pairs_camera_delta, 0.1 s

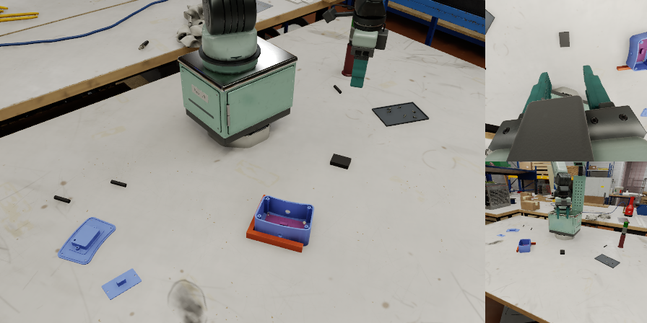R 274 -203 1067, 1 76 65, -30 62 -72, 52. Camera 816, 0 -76 -65

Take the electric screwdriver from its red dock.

position x=+23 y=-31 z=+32 rotation rx=+0.1 ry=+0.2 rz=+0.1
